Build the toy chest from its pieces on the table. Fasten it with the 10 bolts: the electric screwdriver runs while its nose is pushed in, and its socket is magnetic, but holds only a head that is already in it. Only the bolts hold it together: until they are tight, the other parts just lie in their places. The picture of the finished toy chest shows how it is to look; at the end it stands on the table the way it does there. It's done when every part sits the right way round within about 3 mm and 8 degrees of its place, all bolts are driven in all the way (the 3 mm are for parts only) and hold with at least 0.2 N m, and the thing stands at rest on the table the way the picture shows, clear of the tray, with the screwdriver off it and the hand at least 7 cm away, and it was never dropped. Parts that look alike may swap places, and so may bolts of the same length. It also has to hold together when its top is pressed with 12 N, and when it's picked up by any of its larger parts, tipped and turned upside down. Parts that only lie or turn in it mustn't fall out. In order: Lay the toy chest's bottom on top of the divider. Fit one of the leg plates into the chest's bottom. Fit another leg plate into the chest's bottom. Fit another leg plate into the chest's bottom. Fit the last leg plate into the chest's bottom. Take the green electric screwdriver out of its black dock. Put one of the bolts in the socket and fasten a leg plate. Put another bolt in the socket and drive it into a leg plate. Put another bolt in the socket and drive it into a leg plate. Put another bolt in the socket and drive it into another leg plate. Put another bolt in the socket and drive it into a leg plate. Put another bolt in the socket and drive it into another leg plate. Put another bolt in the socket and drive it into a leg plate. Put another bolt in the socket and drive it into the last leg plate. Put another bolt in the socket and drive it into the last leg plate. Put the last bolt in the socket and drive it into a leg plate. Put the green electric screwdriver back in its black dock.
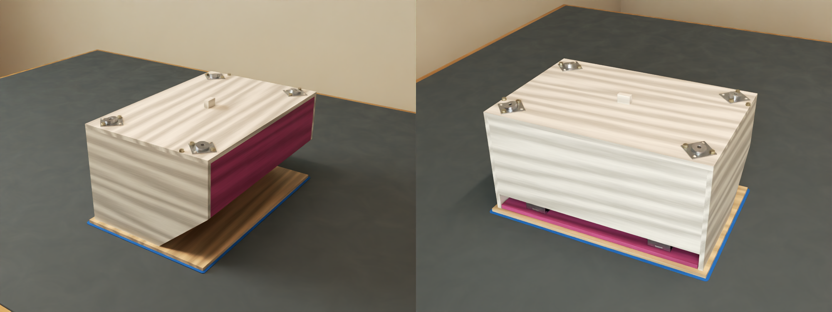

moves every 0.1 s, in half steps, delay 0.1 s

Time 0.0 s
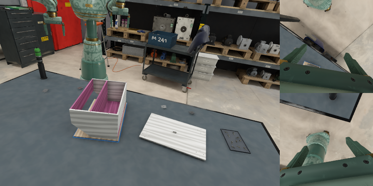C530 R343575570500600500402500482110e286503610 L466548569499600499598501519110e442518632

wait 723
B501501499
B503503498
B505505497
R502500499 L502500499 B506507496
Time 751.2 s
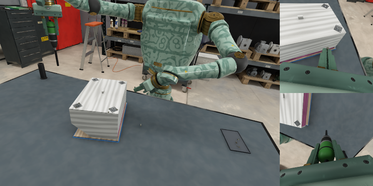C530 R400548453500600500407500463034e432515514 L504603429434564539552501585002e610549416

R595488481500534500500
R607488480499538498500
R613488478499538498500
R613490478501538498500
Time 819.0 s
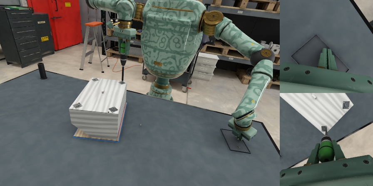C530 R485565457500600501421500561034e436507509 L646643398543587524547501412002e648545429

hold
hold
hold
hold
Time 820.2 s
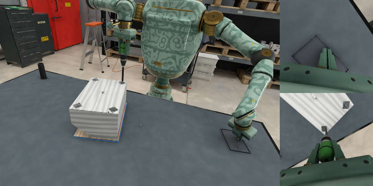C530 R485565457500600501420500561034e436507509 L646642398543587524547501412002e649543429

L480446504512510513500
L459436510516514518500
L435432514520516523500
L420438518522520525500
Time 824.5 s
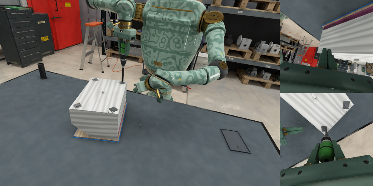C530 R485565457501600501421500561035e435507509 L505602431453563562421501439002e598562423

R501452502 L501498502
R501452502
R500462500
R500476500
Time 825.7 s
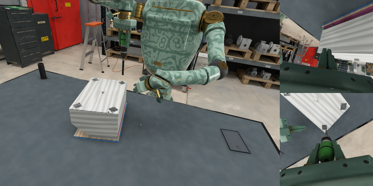C530 R485555457501600501421500561035e436500510 L505602431453563562421501439002e598562423

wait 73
R504496499
R510494491500496500500
R518490476501492502500
R529488458501486502500
R539484442500480500500
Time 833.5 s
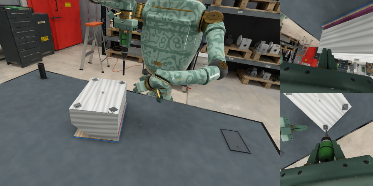C530 R488554453500600501418499557035e441499505 L505602431453563562421501439002e598562423

R549484427500474500500e557508432
R553486419500472500500
R553492419500474500500
R545502430498476501500
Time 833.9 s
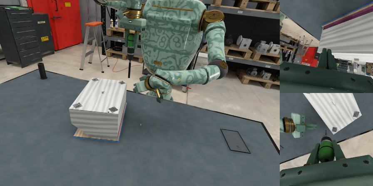C530 R497551438500600503409499541035e454501490 L505602431453563562421501439002e597562424

R531514451499480502500
R517520474498488501500
R508516491
R502512501500498500500
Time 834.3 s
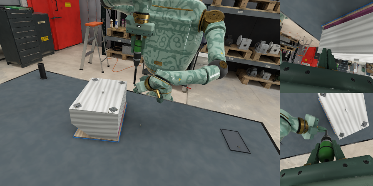C530 R503555428499600502405498530035e461504485 L505602431453563562421501439002e597562424

R501506502
R500502500500500500500
R501500502
R501500502
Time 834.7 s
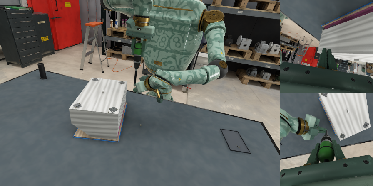C530 R503557428499600502405498530035e461505485 L505602431453563562421501439002e597562424

hold
hold
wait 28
R501498502500502500500
R503498503500506500500
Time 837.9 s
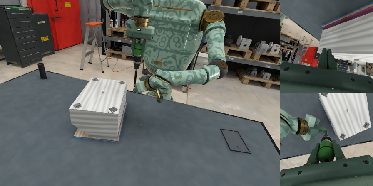C530 R503557428499600502405498530035e461505485 L505602431453563562421501439002e597562424

R504498507500512500500
R505496509498516501500
R504496507498518501500
R506498506500516500500
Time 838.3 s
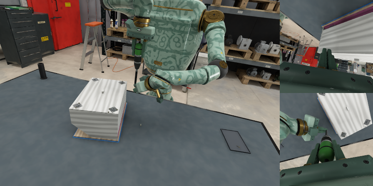C530 R504557430499600502409498540035e461504485 L505602431453563562421501439002e597562424

R504502505500510500500
R503504503500504500500
R501504502
R501502502500496500500
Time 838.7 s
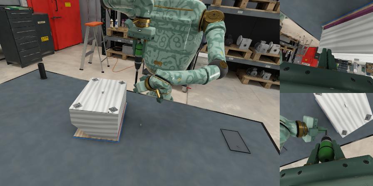C530 R505558430499600502411498545035e461504485 L505602431453563562421501439002e597562424

R501500502500492500500
R501500502500490500500
R501500502500488500500
R501498502500490500500
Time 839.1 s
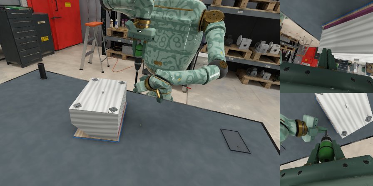C530 R505559430499600502408498539035e460505485 L505602431453563562421501439002e597562424

R501498502500490500500
R502498501500490500500e499512498
R502500501500490500500
hold
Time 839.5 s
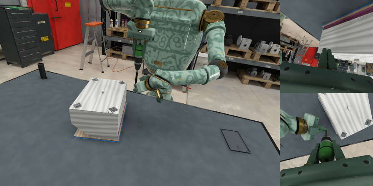C530 R505559430499600502405498531035e460507485 L505603431453563562421501439002e597562423

L500496500
hold
hold
hold
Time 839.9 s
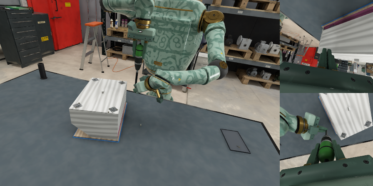C530 R505559430498600502405498531035e460507485 L505602431453563562421501439002e597562423

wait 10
R501498502500504500500
R501498502500510500500
R501498502499512498500
R501500502499514498500
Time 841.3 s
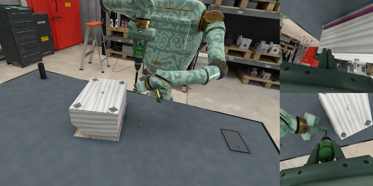C530 R505559430498600502406498535035e460506485 L505602431453563562421501439002e597562423

R501500502500514500500
R501498502500514500500
R500498500500514500500
R500498500500514500500
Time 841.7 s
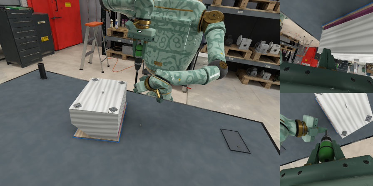C530 R505559430499600502411498546034e460505485 L505602431453563562421501439000e597562423

R501498502500514500500
R501498502499512498500
R501498502501508498500
hold
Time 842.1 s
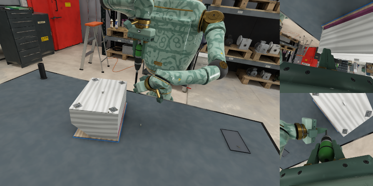C530 R505559430499600502415498553034e460504485 L505602431453563562421501439000e597562423

hold
hold
hold
hold
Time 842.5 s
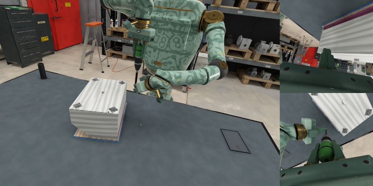C530 R505559430499600502415498553034e460504485 L505602431453563562421501439000e597562423

hold
hold
R502498501
hold
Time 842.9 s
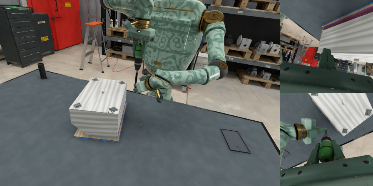C530 R505559430499600503415498553034e461504485 L505602431453563562421501439000e597562423

hold
hold
hold
hold
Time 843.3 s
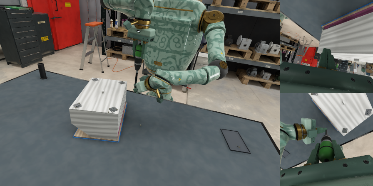C530 R505559430499600503415497553034e461504485 L505602431453563562421501439000e597562423

hold
hold
hold
hold
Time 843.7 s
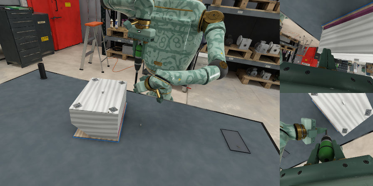C530 R505559430498600502415497553034e461504485 L505602431453563562421501439000e597562423

hold
hold
hold
hold
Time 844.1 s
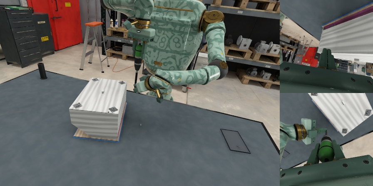C530 R504559430499600503415497553034e461504485 L505602431453563562421501439000e598562423

hold
hold
hold
hold
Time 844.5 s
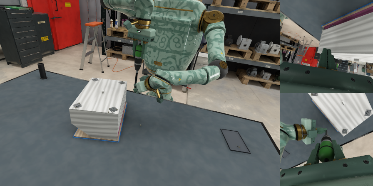C530 R505559430498600503415497553034e461504485 L505602431453563562421501439000e597562423

hold
hold
hold
hold
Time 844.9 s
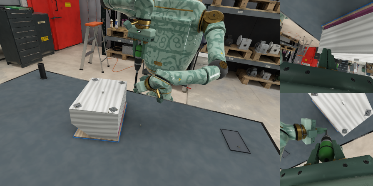C530 R505559430498600503415497553034e461504485 L505602431453563562421501439001e597562423

hold
hold
hold
hold
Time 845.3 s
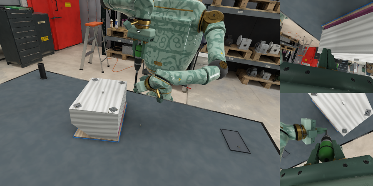C530 R505559430498600503415497553034e461504485 L505602431453563562421501439001e597562423

hold
hold
hold
hold
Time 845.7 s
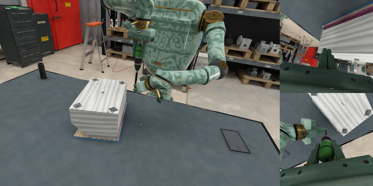C530 R505559430498600503415497553034e461504485 L505602431453563562421501439001e597562423

hold
hold
hold
hold
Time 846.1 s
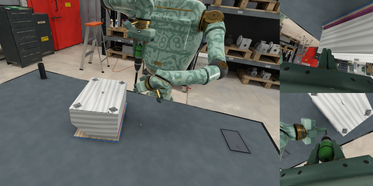C530 R505559430498600503415497553034e461504485 L505602431453563562421501439001e597562423

hold
hold
hold
hold
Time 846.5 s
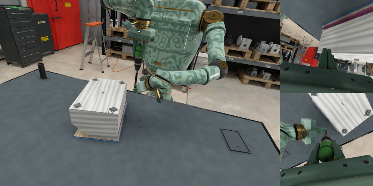C530 R505559430498600503415497553034e461504485 L505602431453563562421501439001e597562423

hold
hold
hold
hold
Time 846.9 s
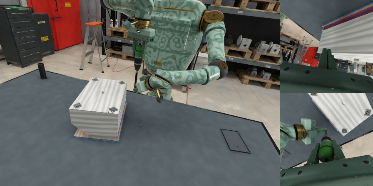C530 R505559430498600503415497553034e461504485 L505602431453563562421501439001e598562423

hold
hold
hold
hold
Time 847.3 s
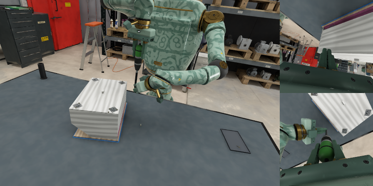C530 R505559430498600503415497553034e461504485 L505602431453563562421501439001e597562423

hold
hold
hold
hold
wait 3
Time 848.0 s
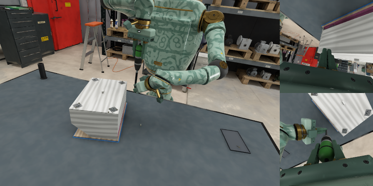C530 R505559430498600503415497553034e461504485 L505602431453563562421501439001e597562423

hold
hold
hold
hold
